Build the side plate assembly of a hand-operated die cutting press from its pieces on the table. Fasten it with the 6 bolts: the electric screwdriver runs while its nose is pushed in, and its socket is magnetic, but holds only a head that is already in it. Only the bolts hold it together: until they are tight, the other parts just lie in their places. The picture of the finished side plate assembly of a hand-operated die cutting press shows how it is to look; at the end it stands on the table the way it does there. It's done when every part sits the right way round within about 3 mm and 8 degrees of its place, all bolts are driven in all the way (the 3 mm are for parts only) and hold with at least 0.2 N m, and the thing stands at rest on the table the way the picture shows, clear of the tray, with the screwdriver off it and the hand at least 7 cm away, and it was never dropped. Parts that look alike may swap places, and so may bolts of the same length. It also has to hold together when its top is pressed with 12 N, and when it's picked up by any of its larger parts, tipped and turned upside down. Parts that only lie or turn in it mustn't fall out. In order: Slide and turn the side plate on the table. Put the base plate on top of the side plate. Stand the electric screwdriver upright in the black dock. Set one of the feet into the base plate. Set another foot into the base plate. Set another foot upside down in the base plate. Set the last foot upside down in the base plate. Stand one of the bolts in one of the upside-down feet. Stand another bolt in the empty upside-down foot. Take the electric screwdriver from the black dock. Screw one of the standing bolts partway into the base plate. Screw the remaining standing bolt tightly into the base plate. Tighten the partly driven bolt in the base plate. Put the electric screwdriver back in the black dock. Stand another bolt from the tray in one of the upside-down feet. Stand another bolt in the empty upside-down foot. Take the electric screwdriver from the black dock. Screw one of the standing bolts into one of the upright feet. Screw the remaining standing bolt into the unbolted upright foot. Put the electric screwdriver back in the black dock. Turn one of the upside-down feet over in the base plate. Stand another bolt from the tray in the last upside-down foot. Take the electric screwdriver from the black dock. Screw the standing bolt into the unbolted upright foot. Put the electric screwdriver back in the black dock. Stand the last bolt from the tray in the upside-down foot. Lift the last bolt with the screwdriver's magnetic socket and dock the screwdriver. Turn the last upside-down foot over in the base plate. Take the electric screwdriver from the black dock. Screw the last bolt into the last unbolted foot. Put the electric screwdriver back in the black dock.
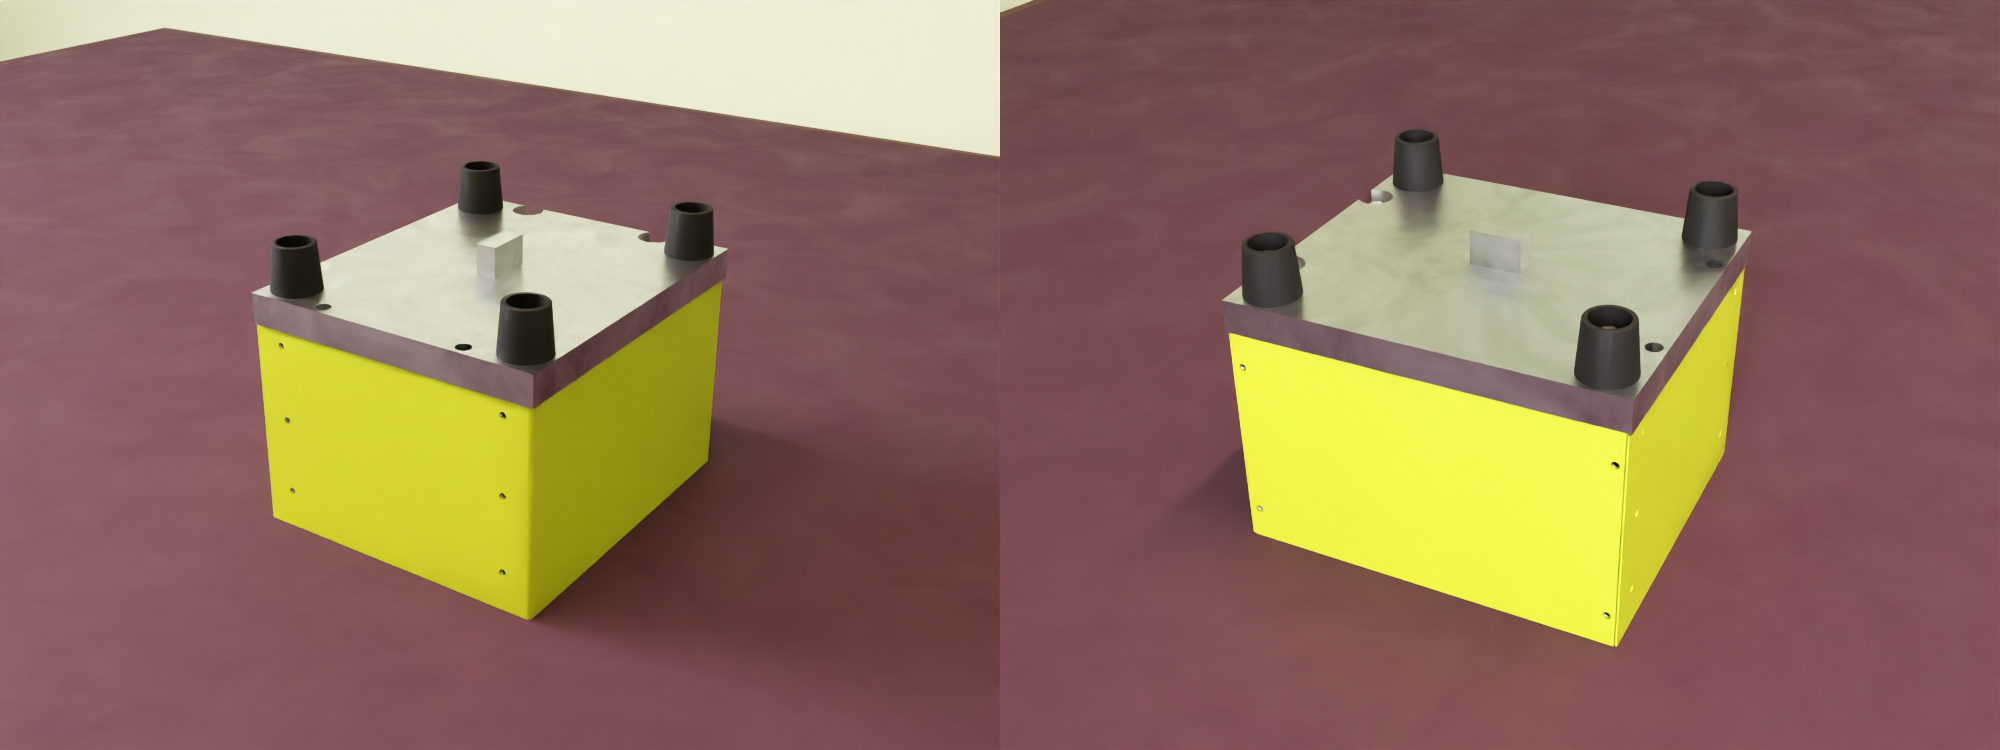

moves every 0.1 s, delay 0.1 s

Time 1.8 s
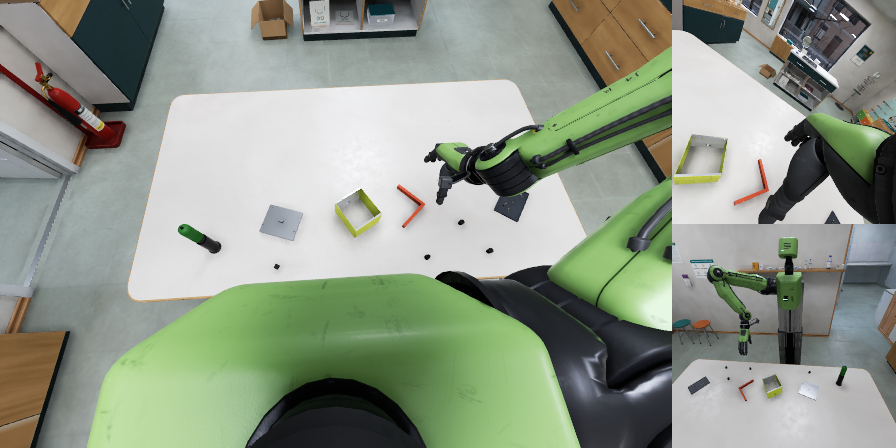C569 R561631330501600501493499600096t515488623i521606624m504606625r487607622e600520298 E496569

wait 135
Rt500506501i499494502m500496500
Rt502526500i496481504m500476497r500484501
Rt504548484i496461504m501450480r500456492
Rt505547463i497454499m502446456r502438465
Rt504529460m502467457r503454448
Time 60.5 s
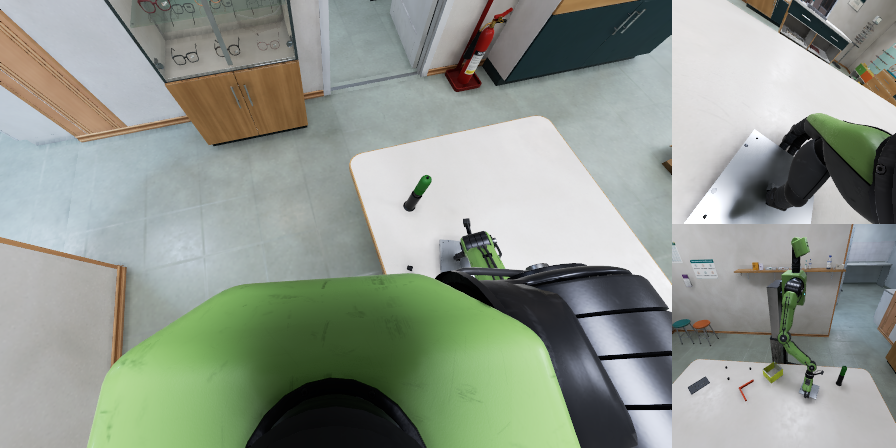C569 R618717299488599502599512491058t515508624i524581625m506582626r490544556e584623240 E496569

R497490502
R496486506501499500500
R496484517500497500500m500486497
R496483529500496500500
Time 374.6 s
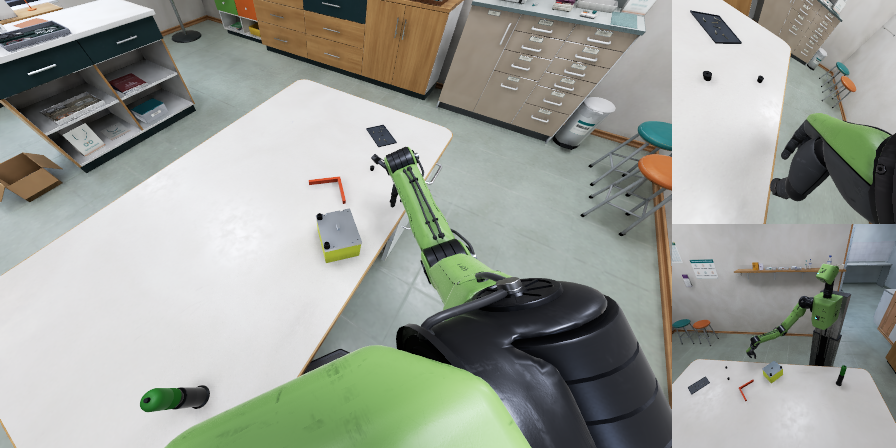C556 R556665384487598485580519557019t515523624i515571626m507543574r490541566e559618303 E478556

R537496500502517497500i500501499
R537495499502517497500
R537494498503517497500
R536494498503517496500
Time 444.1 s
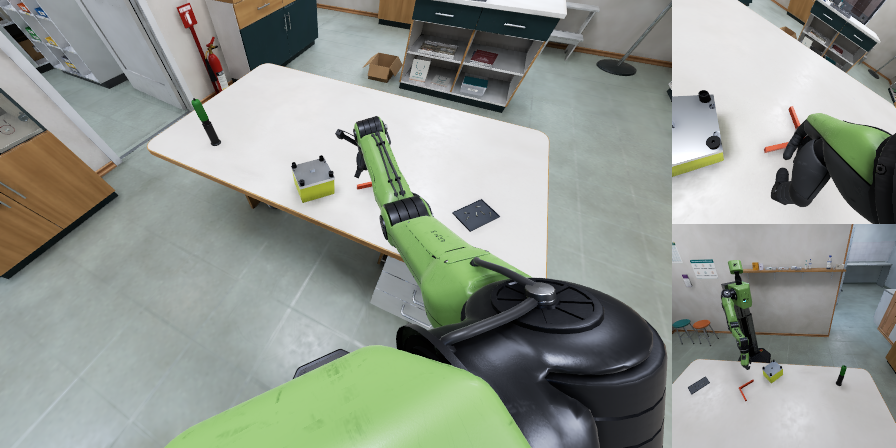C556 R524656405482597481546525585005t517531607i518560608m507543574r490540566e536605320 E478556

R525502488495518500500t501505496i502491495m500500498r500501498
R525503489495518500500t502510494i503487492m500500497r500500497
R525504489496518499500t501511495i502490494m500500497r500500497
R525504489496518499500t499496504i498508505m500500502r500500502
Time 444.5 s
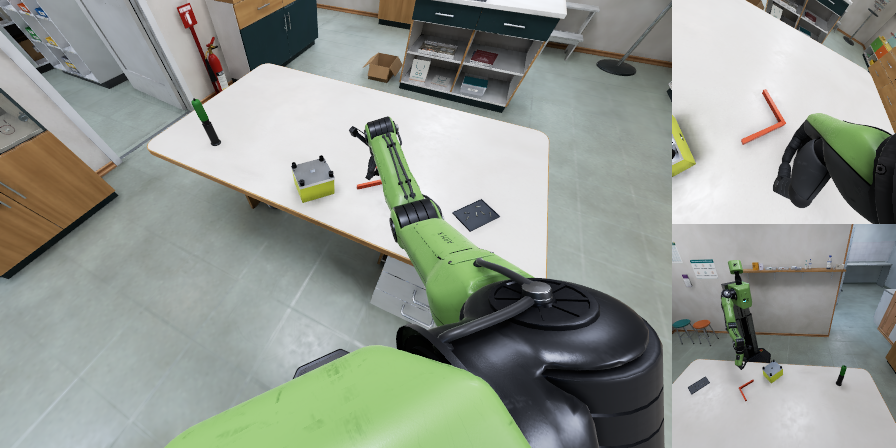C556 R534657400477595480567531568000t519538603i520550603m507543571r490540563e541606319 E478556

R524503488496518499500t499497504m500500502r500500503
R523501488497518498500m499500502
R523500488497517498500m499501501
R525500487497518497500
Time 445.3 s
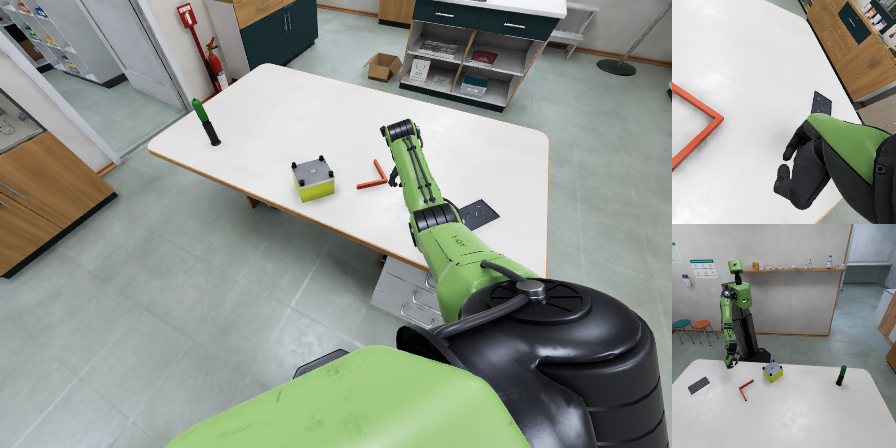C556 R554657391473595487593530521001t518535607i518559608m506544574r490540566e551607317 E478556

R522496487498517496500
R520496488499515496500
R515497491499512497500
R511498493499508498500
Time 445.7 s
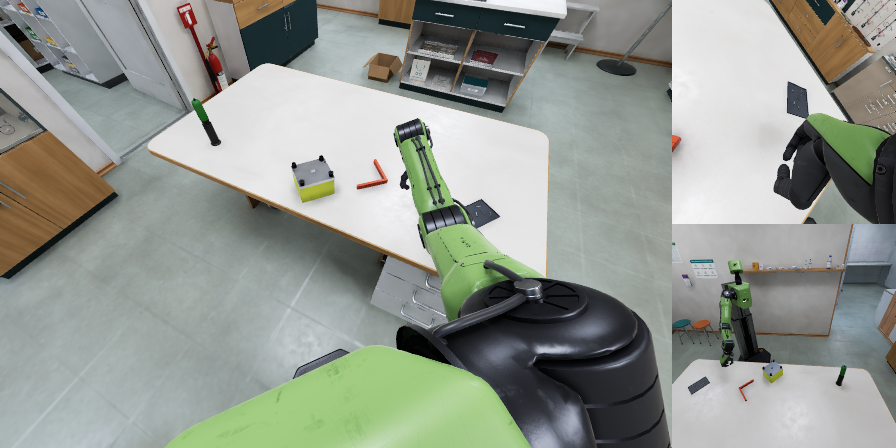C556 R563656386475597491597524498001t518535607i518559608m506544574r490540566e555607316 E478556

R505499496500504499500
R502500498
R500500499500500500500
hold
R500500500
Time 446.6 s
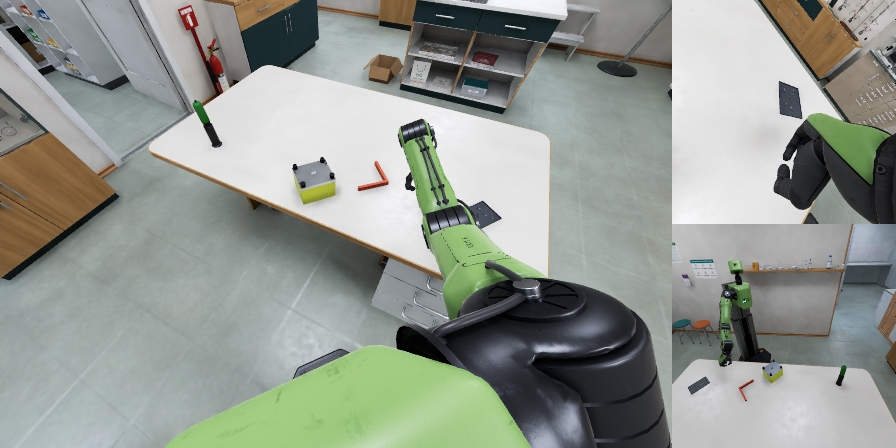C556 R567655385477597492597522491001t518535607i518559608m506544574r490540566e557607316 E478556

R537504495497508495500 B553496434
R534503495497507496500 B558495431
R522501495498504498500 B559495432
B556495437
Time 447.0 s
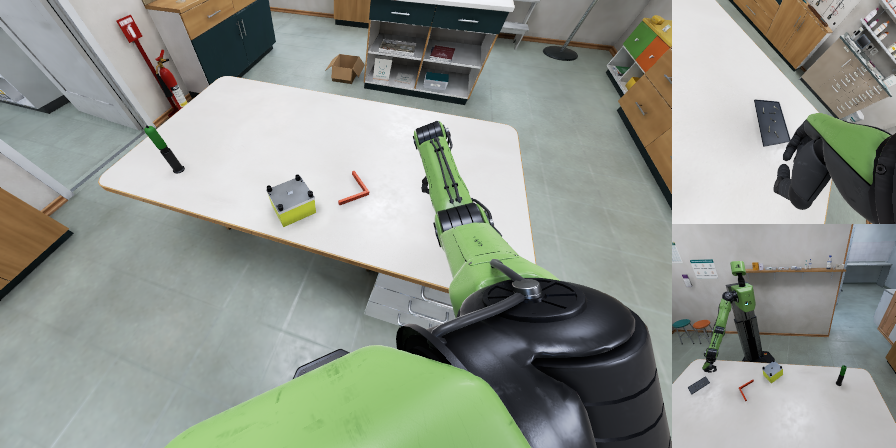C556 R581657381482598490597516481001t518535607i518559608m506544574r490540566e562605314 E478556

R497499500501499500500 B547495447
R488499502502497501500 B535496460
R479498503502495503500 B521497478
R469497505502494504500
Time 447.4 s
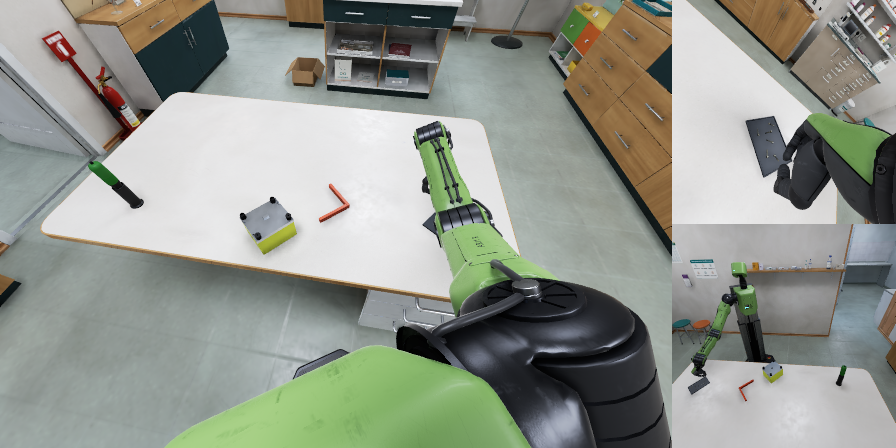C557 R578657381482598491597516483001t518535607i518559608m506544574r490540566e563605314 E478556

R466496506503494504500
R473497504502495503500
R485499503501497502500
R494501503
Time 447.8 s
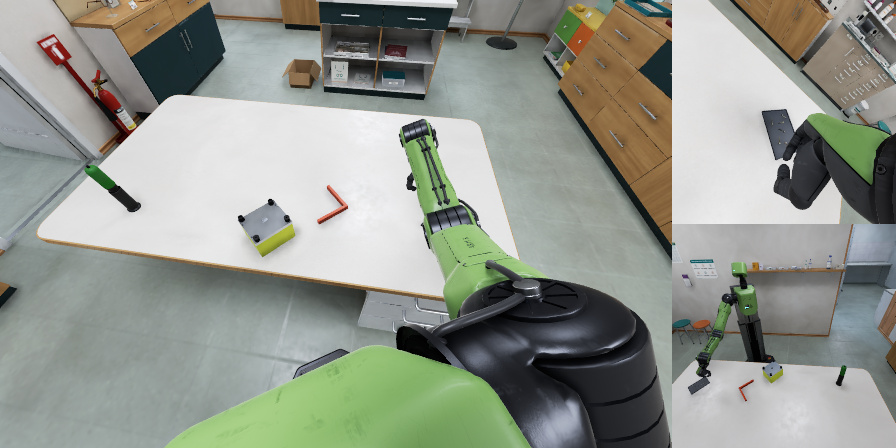C556 R567656385477597492597522491001t518535607i518559608m506544574r490540566e558607316 E478556

R499501502
hold
hold
hold
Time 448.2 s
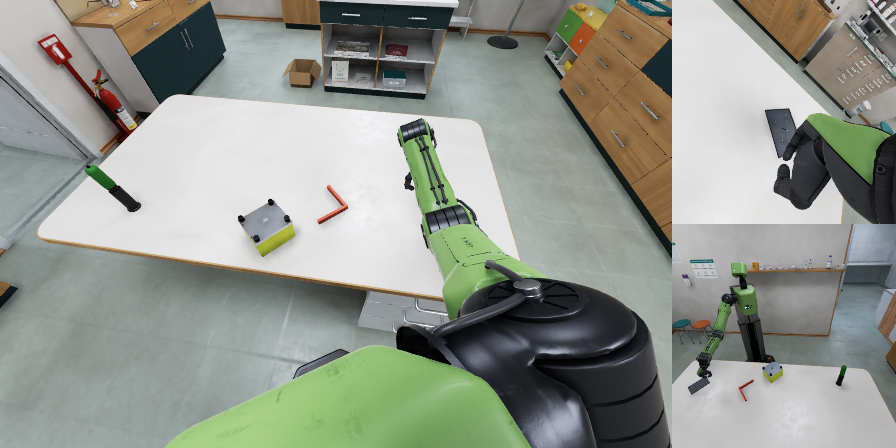C556 R566656385477597492597523492001t518535607i518559608m506544574r490540566e557607316 E478556

R501500500
B500500500
R504502499500503499500
R508504498501506499500
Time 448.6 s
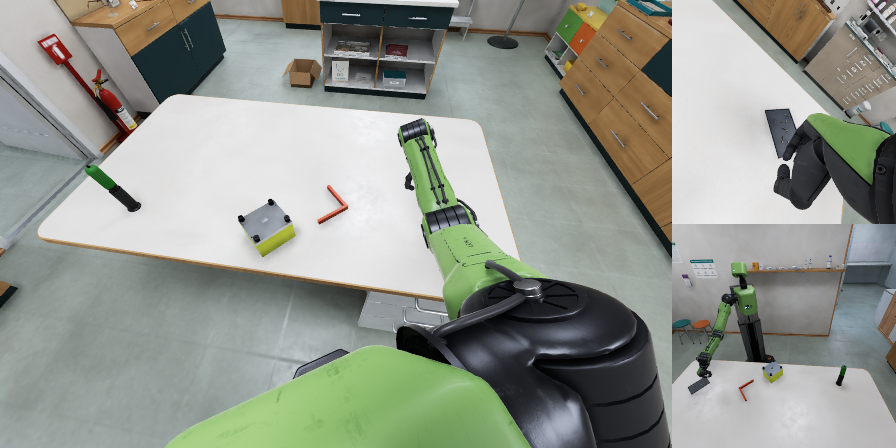C556 R566656385477597492597523491001t518535607i518559608m506544574r490540566e557607316 E478556

R515508497501510498500
R522511495501513496500
R526514493501516495500
R528515491501517495500
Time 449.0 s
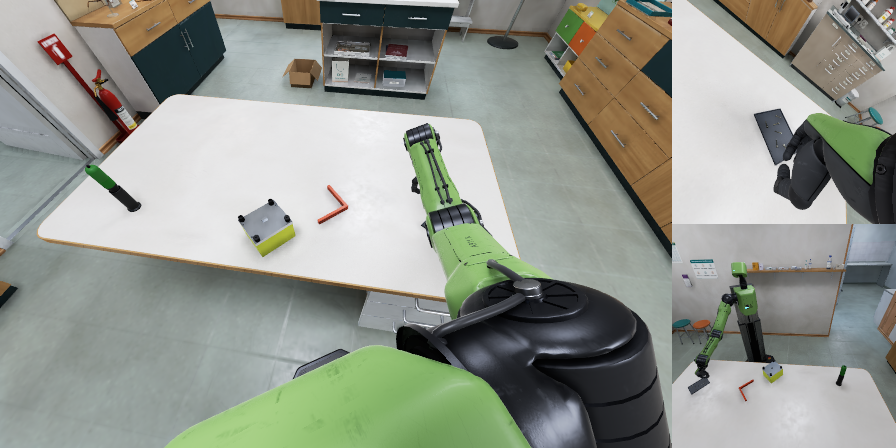C556 R573660383480598497595519476001t518535607i518559608m506544574r490540566e559606316 E478556

R527513489502517494500
R527511488502517494500
R527511486502517494500
R527510486502517493500
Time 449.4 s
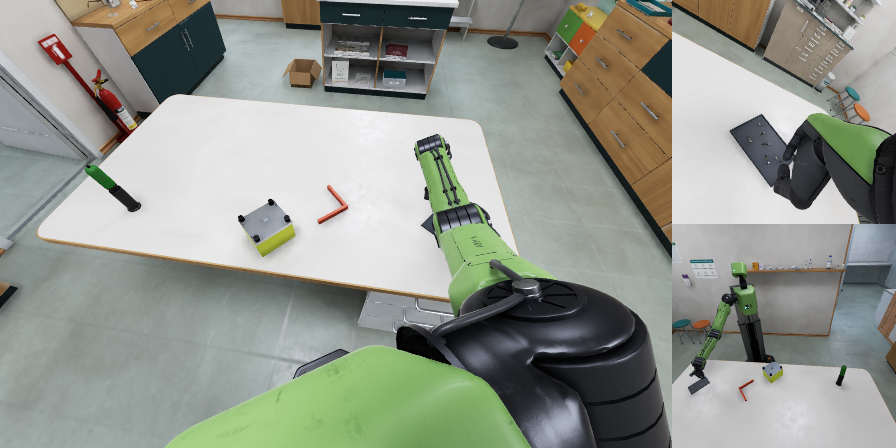C556 R585666379488599504587512453001t518535607i518559608m506544574r490540566e562605315 E478556

R528510485502517493500
R528509484502517493500
R529507483502517492500
R528506482502516492500
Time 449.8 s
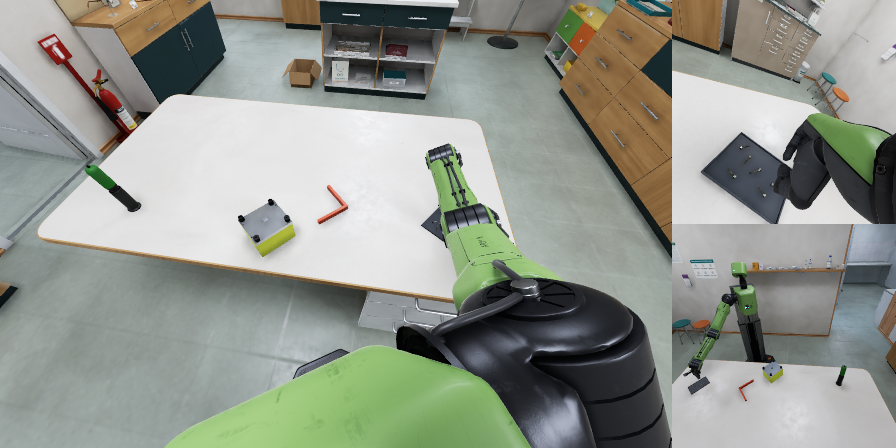C556 R598670373500600508573506432001t518535607i518559608m506544574r490540566e566604315 E478556

R526506482502515493500
R523505484502513493500
R516504488501510495500
R510503492501506497500
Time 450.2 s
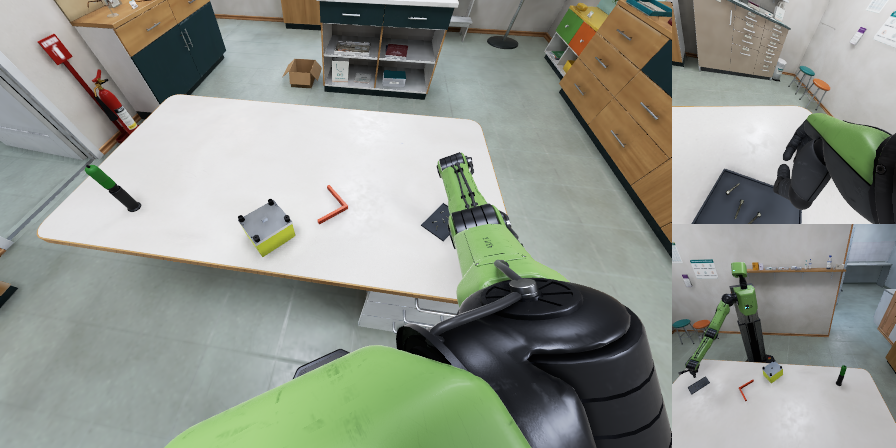C556 R609672366513599510558501419001t518535607i518559608m506544574r490540566e569603314 E478556

hold
R501500498500501499500
R500499499
hold
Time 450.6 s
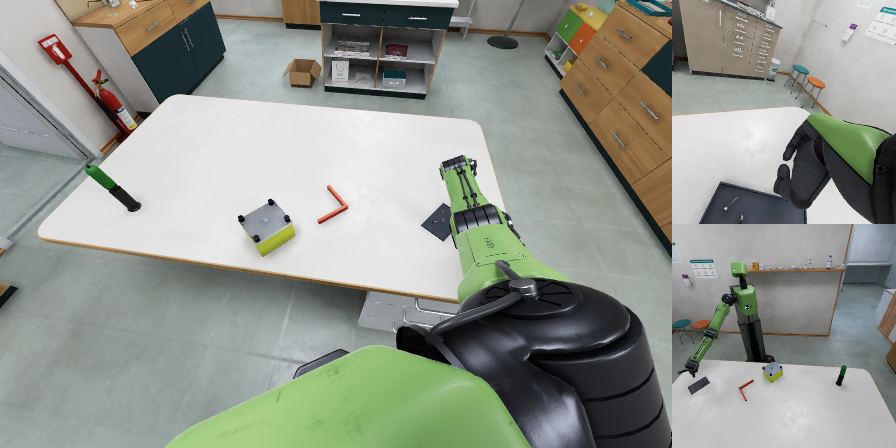C556 R611673364515598510555500416001t518535607i518559608m506544574r490540566e570603314 E478556

hold
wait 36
R500494505501498500500
R500486512503496500500
R502474520504494500500
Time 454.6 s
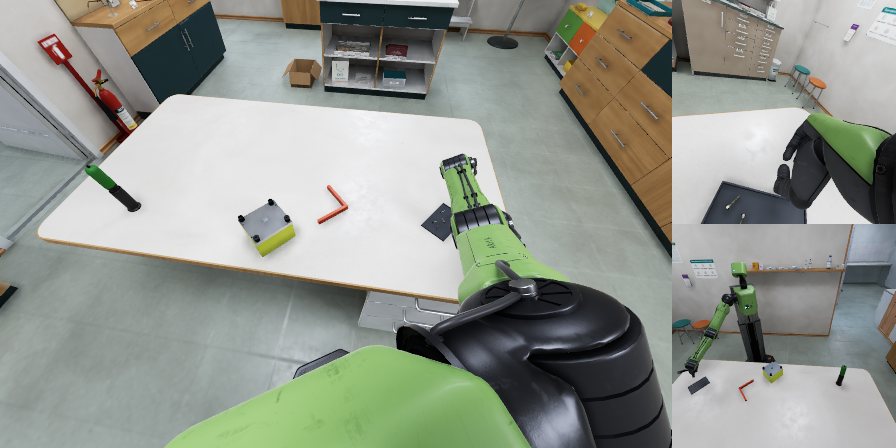C556 R611671366515598511556501417001t518535607i518559608m506544574r490540566e570603313 E478556

R502465525506493500500
R501465523506493499500
R500473516504494499500
R500484508502497500500
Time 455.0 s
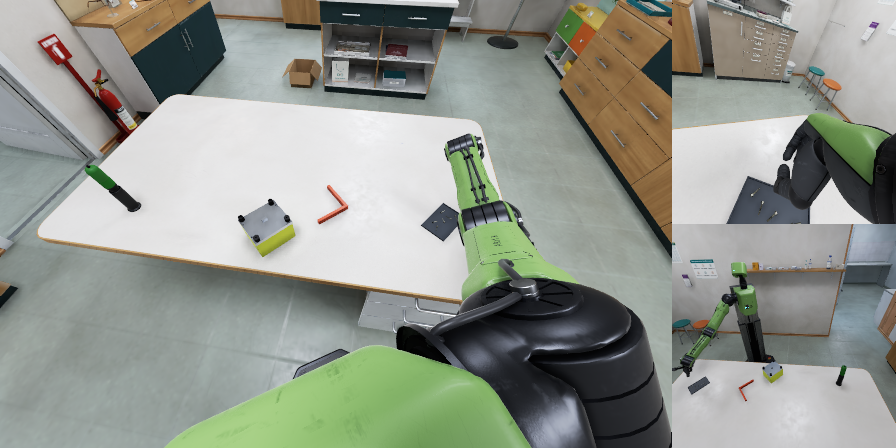C556 R612658376514597520564506423001t518535607i518559608m506544574r490540566e573601314 E478556

R500494504501499500500
hold
hold
hold
B505500499
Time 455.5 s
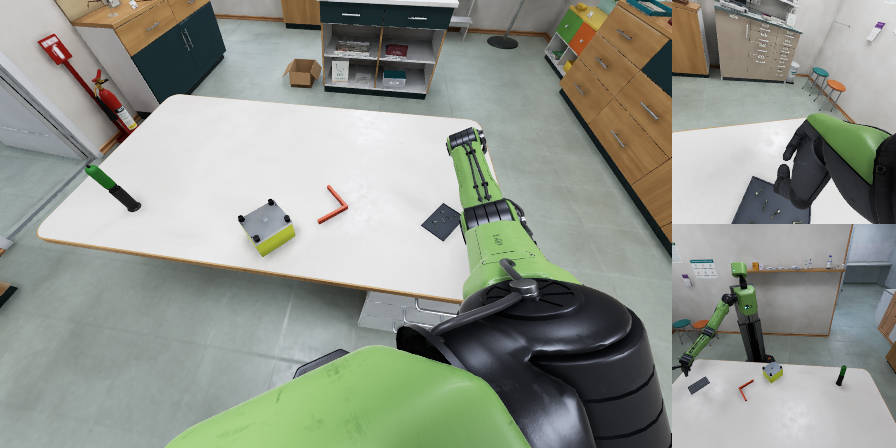C556 R612655377514597521565507425001t518535607i518559608m506544574r490540566e574600314 E478556

R501500499 B518500496
R504501499499501500500 B534500493
R504502501499501499500 B544500492
R502502502499501499500 B545500492
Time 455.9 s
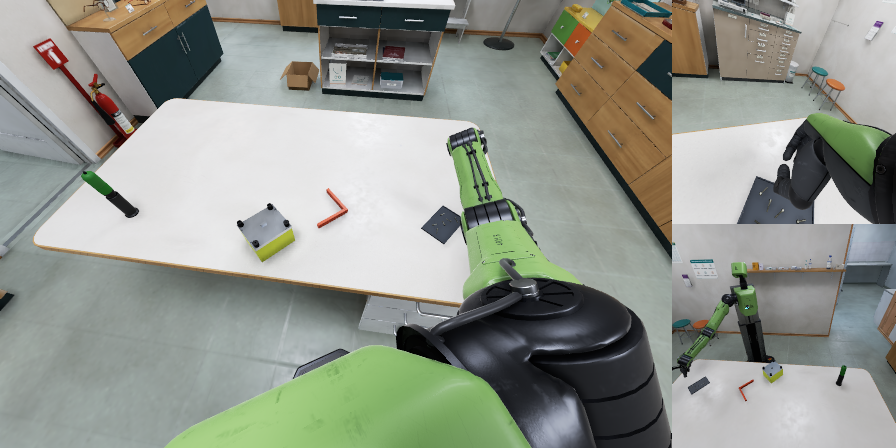C556 R612655378514597521565507424001t518535607i518559608m506544574r490540566e573600316 E478556

B537500493
R501498498 B521500495
R499497498501499500500
R496497498
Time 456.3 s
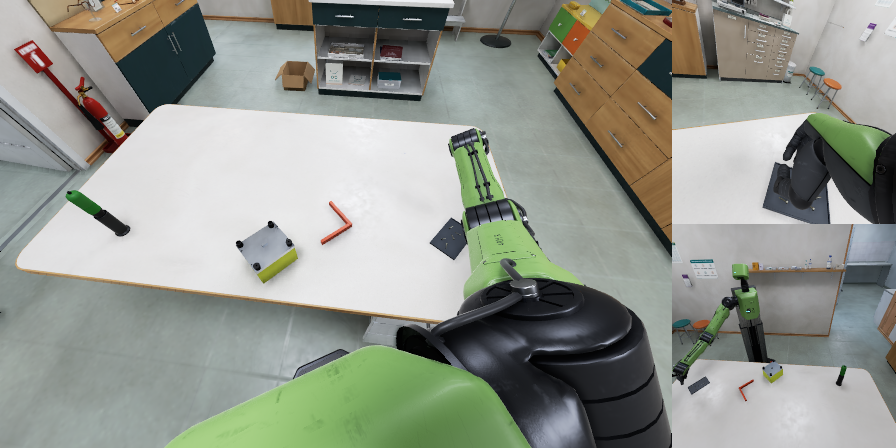C557 R614655375515597520564506424001t518535607i518559608m506544574r490540566e575599312 E478556

R496498500
R497501503500500500500
R498502503
R498500501500500500500
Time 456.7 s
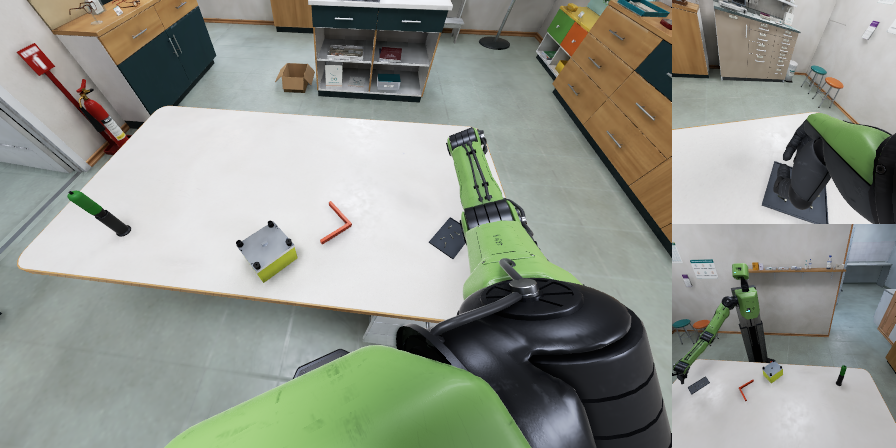C556 R612655377514597521565507424001t518535607i518559608m506544574r490540566e574600314 E478556

hold
hold
hold
hold
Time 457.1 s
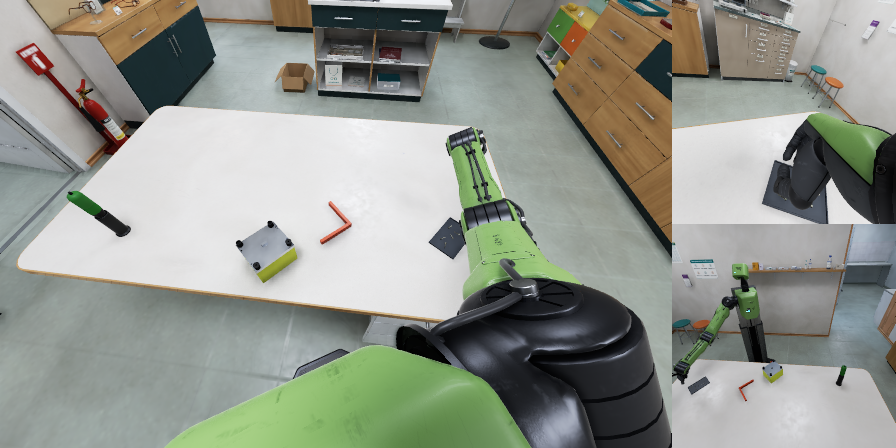C556 R612655377514597522565507424001t518535607i518559608m506544574r490540566e574600314 E478556

R500501500
R500502498500498499500
R500506497499494499500
R500511496498490498500
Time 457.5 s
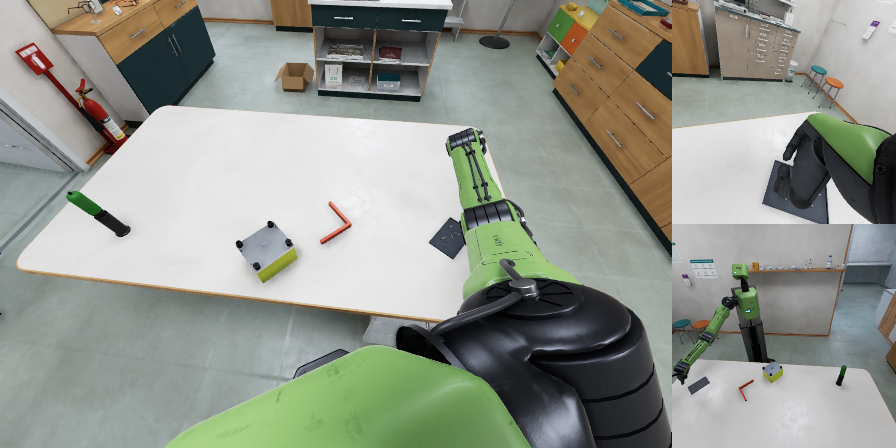C556 R612655377514597522566507425001t518535607i518559608m506544574r490540566e574601313 E478556

R500515494497487498500
R498518491497485498500
R497520489496484497500
R496520487496483498500
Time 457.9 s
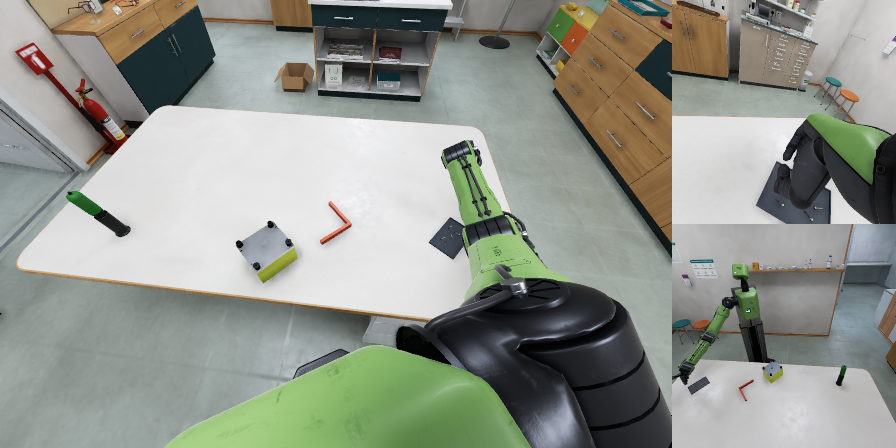C556 R611661374513597520578502438001t518535607i518559608m506544574r490540566e576606307 E478556

R495519486496483498500
R494518485496483498500
R493517484495484499500
R492517483495484499500
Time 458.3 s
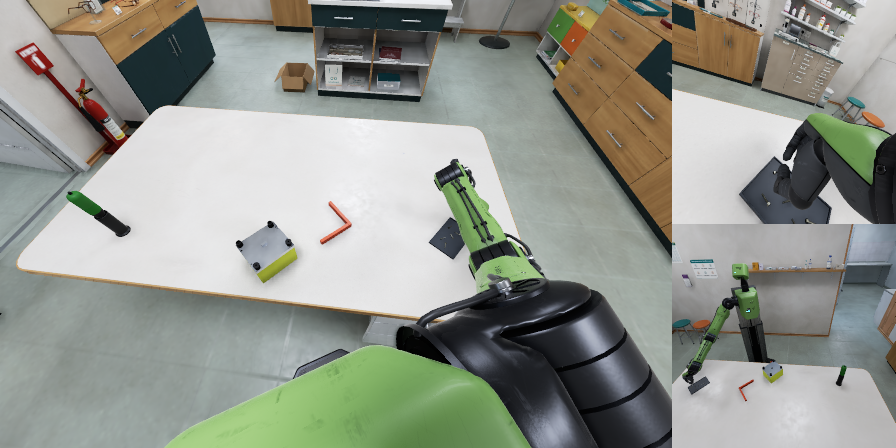C556 R609670368512598517591496460001t518535607i518559608m506544574r490540566e580613296 E478556

R491517482495484499500
R491516482495485499500
R492513484495487500500
R493509488497490500500
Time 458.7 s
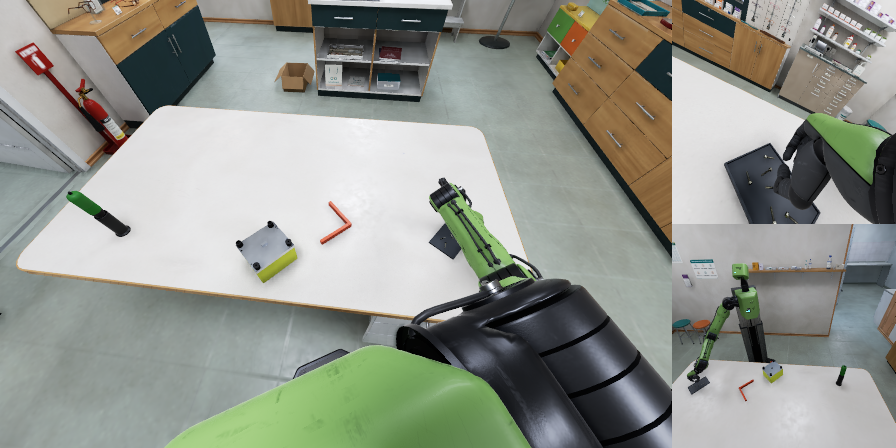C556 R606677361510599512598492483001t518535607i518559608m506544574r490540566e584616286 E478556

R495506493498494500500
R498503497
hold
hold
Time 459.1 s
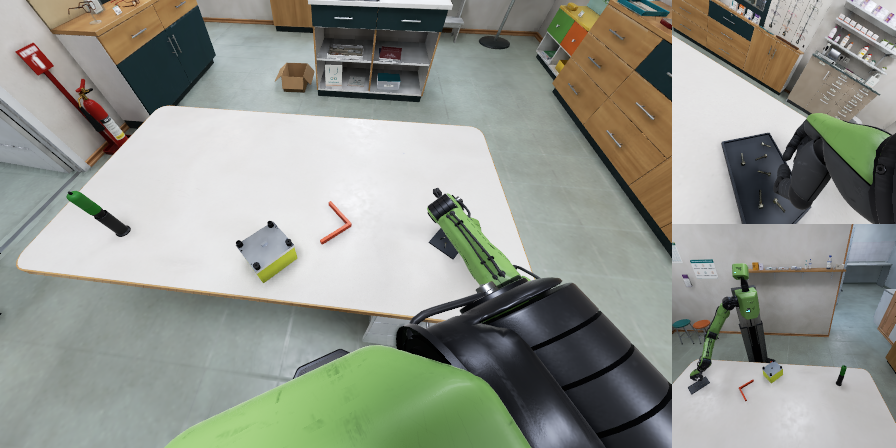C556 R604679357509599510599492493001t518535607i518559608m506544574r490540566e585617282 E478556

hold
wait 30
R500502501
R500505504500500501500
R499510507500499502500
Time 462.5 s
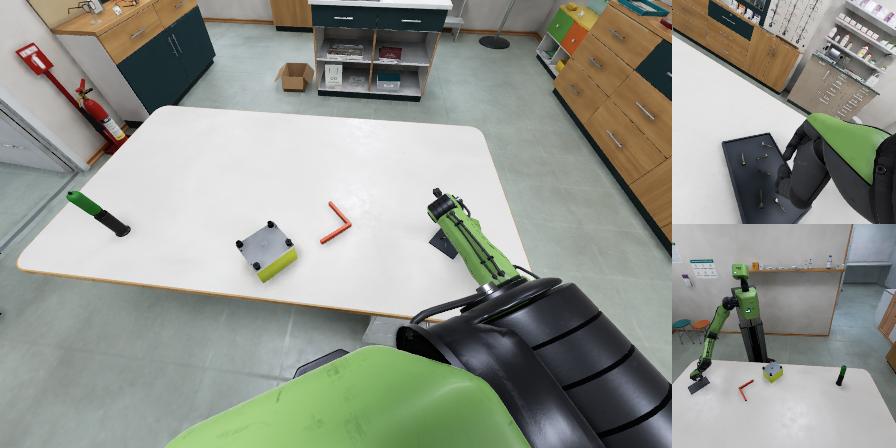C556 R604680357509599510599492493001t518535607i518559608m506544574r490540566e585618282 E478556

R499515508500499503500
R499516507501499503500
R499514505501500503500
R499510502500500502500
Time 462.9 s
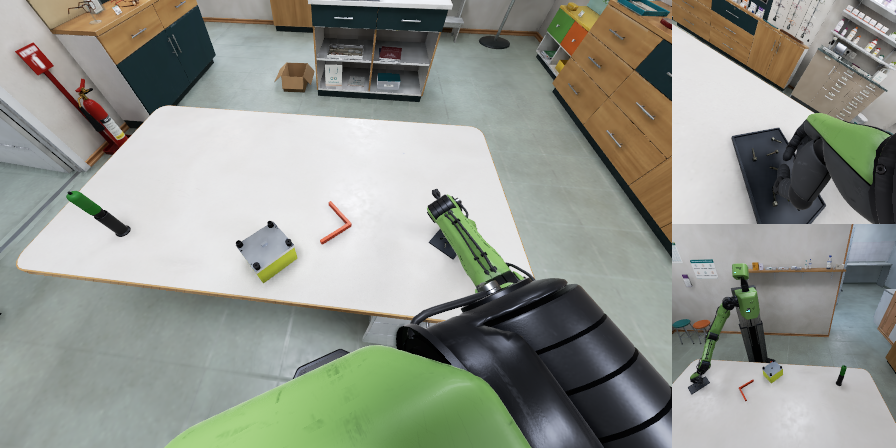C556 R604685360504599510600496494001t518535607i518559608m506544574r490540566e582619284 E478556

R499506500
hold
R500500500
hold
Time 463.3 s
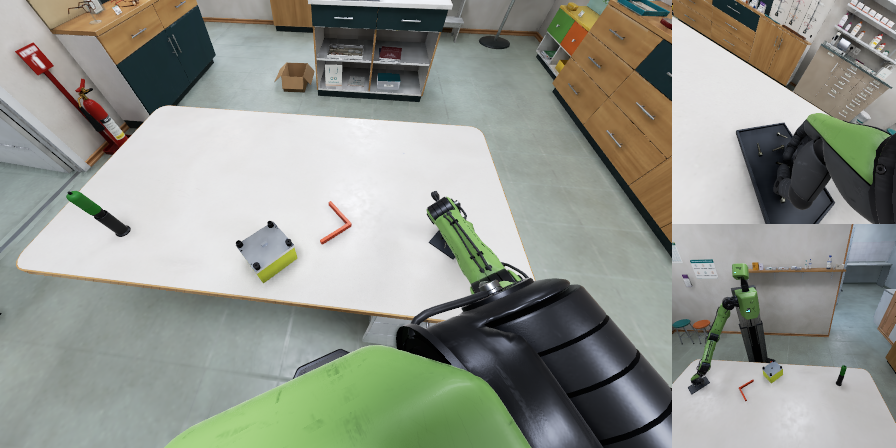C556 R603688361502599510600498494001t518535607i518559608m506544574r490540566e580619286 E478556

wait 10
R501501500
R501502499
R500503499
R500503499
R500503500500500500500
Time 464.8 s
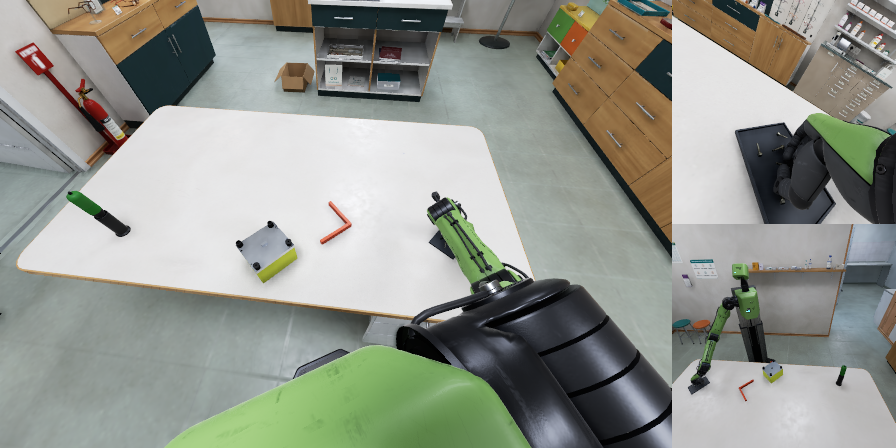C556 R604689360502599510600498494001t518535607i518559608m506544574r490540566e580619286 E478556

R500502500
hold
R500502500500500500500
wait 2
Rt500501500i500498500
Rt500502499i500498499
Rt501504498i501496498m500500498r500500497
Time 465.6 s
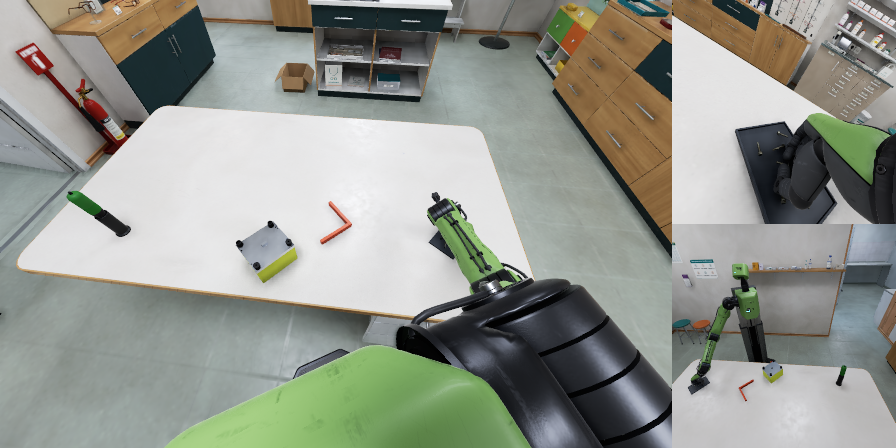C556 R604690361502599510600499494000t518536606i518558608m506544574r490540566e580619286 E478556

Rt501505497i501495497m500500497
Ri501496498m500500497r500500497
Rt500503499i500497499m500500497r500500497
Rt500502500i500498500m500500497
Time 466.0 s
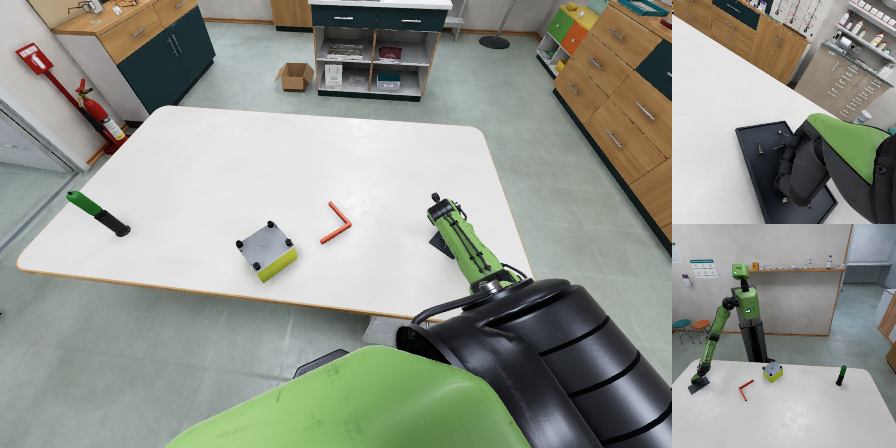C556 R604690360502599510600499494000t518540604i519554605m506544570r490540563e580619286 E478556

Rt500503500i500497500m500500497r500500497
Rm500500497r500501497
Rt500504499i501496499m500500497
Rm500500497r500501498
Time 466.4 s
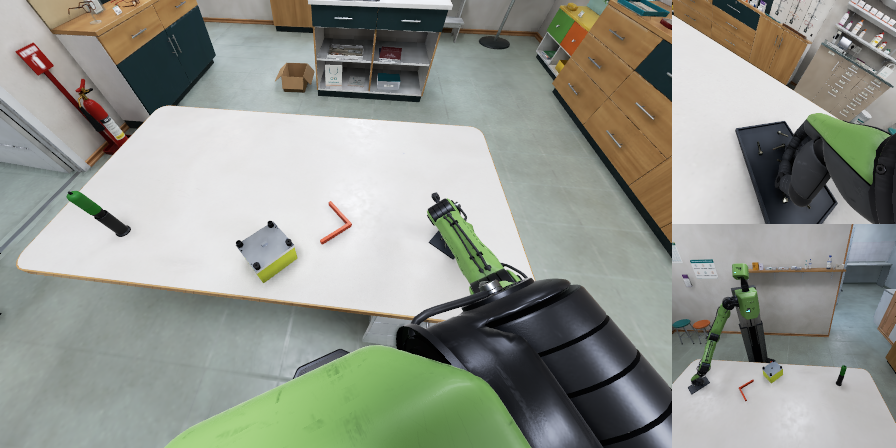C556 R604690361502599510600499494000t518541605i519554606m506544567r490541559e580619286 E478556

Rm500500497r500501498
Rm500501498
Rr500501499
Rt500503499i500497499r500501499
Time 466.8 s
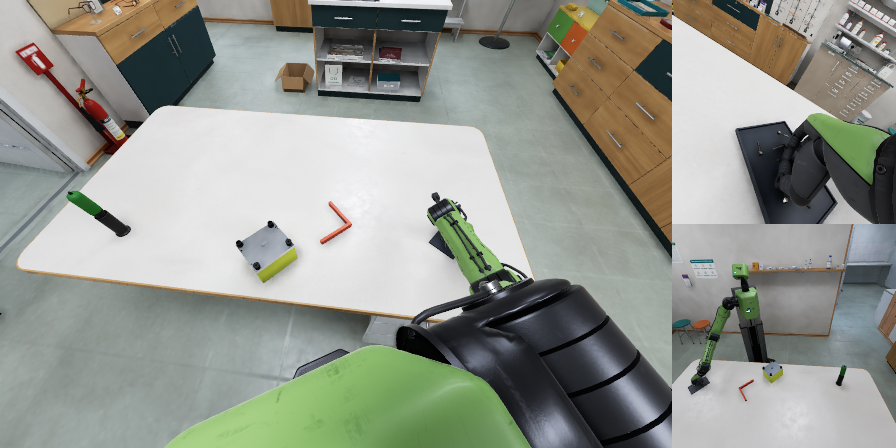C556 R604690361502599510600499494000t518541605i520554607m506544563r490542557e580619286 E478556

R501500500t500502499i500498499
R501497500
R500494500500500499500t500501500i500499500m500500501r500500501
R499491500m500500502r500499502
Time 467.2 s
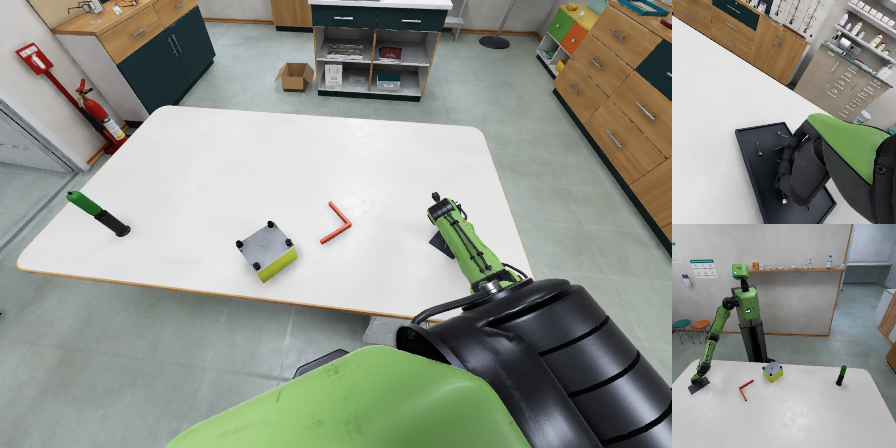C556 R604689360502599510600498494000t518541605i519554607m506545563r490543556e580619286 E478556

R499489499500500498500m500499503r500499503
R500487500500500498500m500499503
R500486501500500498500r500499502
R500488501m500500502r500499502
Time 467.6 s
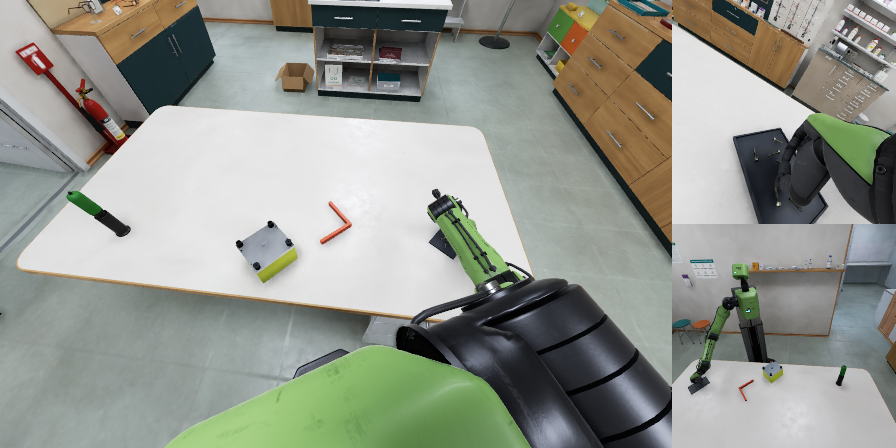C556 R604684361505599510600496494000t518541605i519554607m506544566r490542559e582618285 E478556

R501492500500500499500
R501496499
R500498499m500500501r500500501
R500499500500500500500
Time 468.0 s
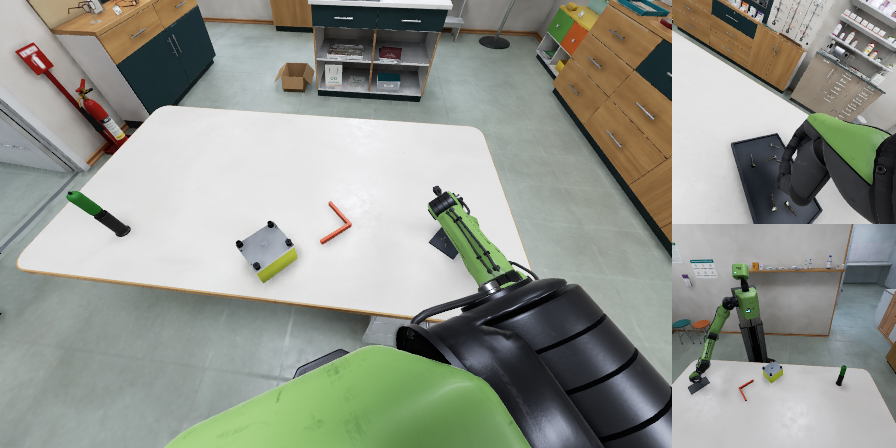C556 R604681360506599510600494494000t518541605i519554607m506544568r490541560e583618284 E478556

R500500500m500500501
hold
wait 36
R498499500
R495499501498498501500
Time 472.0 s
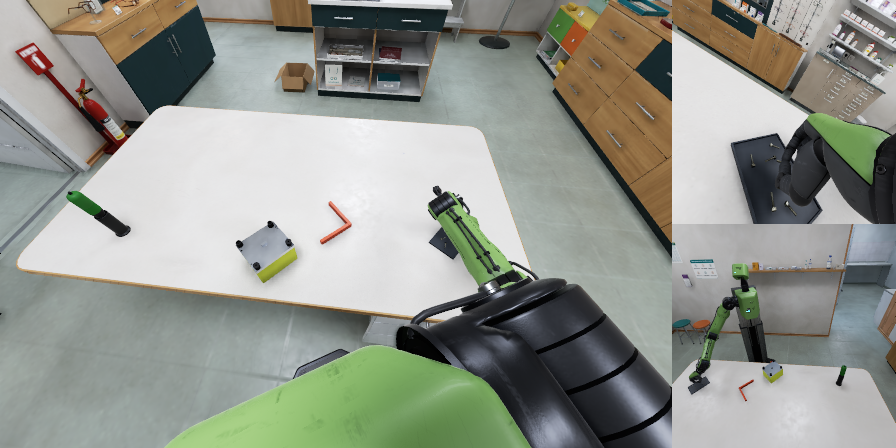C556 R604681360506599510600494494000t518541605i519554607m506544569r490541561e583618284 E478556

R490500502496495501500
R482500504493491502500
R476499505491488503500
R472498505490486504500
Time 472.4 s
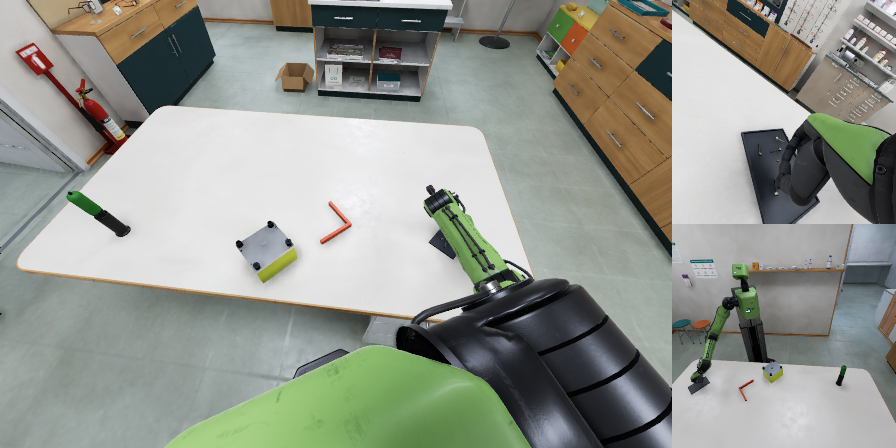C556 R598681361503600503600497504000t518541605i519554607m506544569r490541561e581618285 E478556

R470497506490485504500
R471496506490485504500
R472496506490485504500
R472495505490485504500
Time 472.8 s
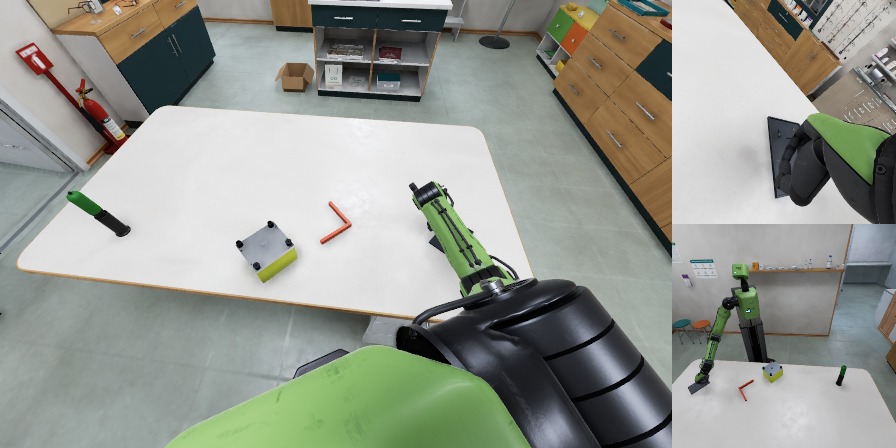C556 R586680363498599488597505525000t518541605i519554607m506544569r490541561e576620288 E478556

R472493505491484504500
R473492505491484504500
R474491505492484504500
R473491504492484503500
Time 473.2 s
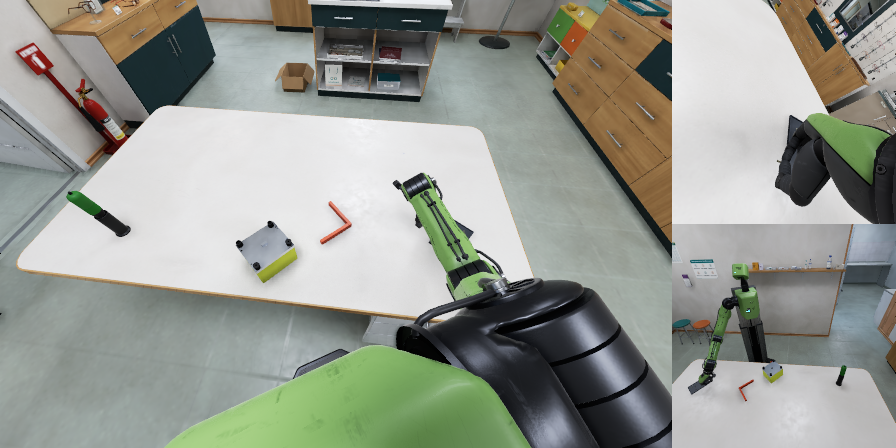C556 R575677365498597474588514546000t518541605i519554607m506544569r490541561e570621292 E478556

R473490503492484503500
R473489503492483503500
R475488504493483503500
R475488505493483503500
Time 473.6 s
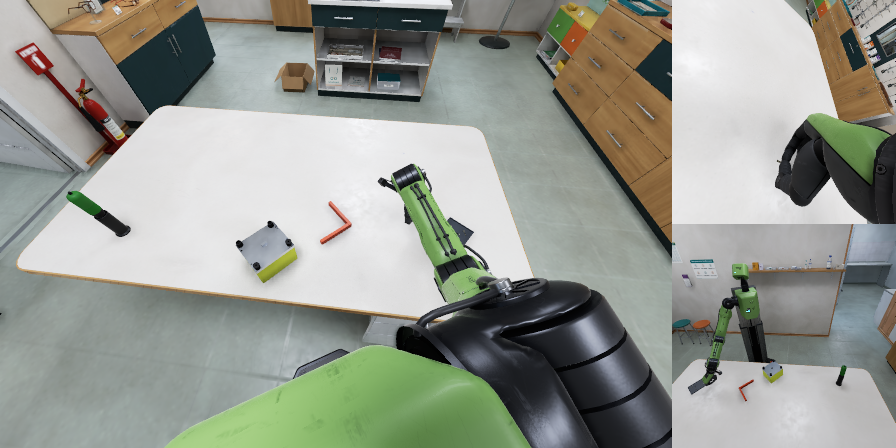C556 R564672366501593463573524564000t518541605i519554607m506544569r490541561e565622295 E478556

R475487506493483503500
R475487505493483503500
R476487504494483503500
R478486503495483503500
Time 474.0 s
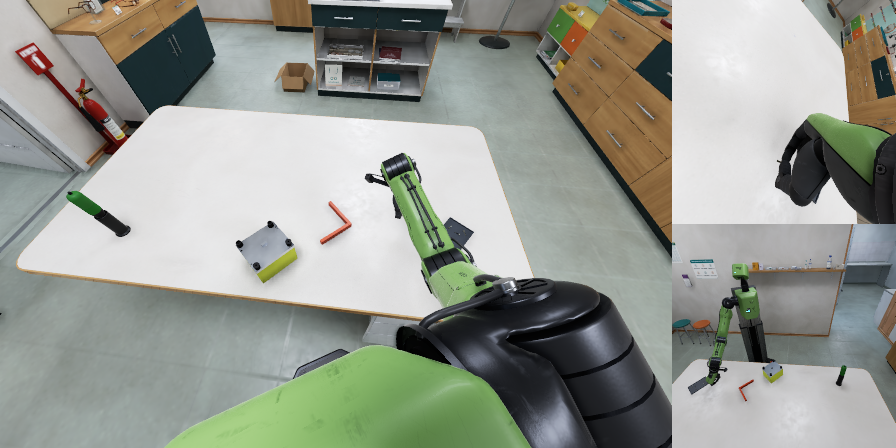C556 R554666367508589455554534577000t518541605i519554607m506544569r490541561e558621299 E478556

R479486503495483503500
R479486502494483502500
R478487502495482503500
R479486504495482502500
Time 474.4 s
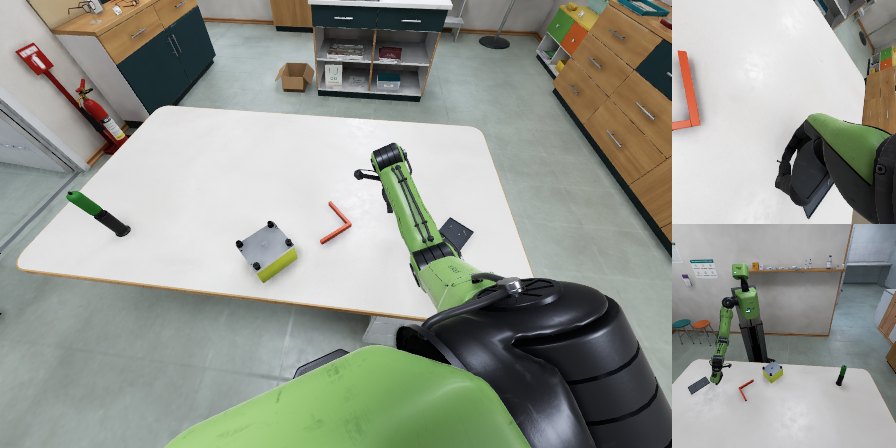C556 R545660368517586451531542585000t518541605i519554607m506544569r490541561e553621302 E478556

R480486504496483502500
R482486504496484502500
R484488503497486502500
R488491502498489501500
